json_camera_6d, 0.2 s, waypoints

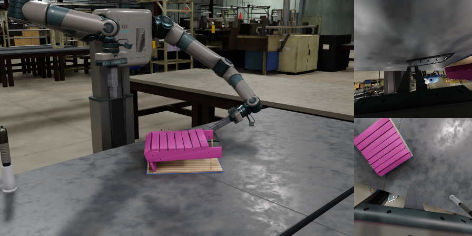R -253 -94 1486, 1 97 25, -61 20 -77, 0. L 190 59 2008, -86 50 10, 3 23 -97, 13. Base. Camera 582, -1 -97 -24
{"right": {"position": [-0.253, -0.094, 1.486], "rotation": [0.793, 0.139, -0.593, -0.608, 0.204, -0.767], "gripper": 0.000}, "left": {"position": [0.190, 0.059, 2.008], "rotation": [0.513, 0.832, 0.210, 0.026, 0.230, -0.973], "gripper": 0.013}, "base": [0.000, 0.000, 0.000]}

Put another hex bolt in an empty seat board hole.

{"right": {"position": [-0.253, -0.094, 1.486], "rotation": [0.793, 0.139, -0.593, -0.609, 0.204, -0.767], "gripper": 0.000}, "left": {"position": [0.190, 0.060, 2.008], "rotation": [0.514, 0.831, 0.211, 0.027, 0.230, -0.973], "gripper": 0.013}, "base": [0.000, 0.000, 0.000]}
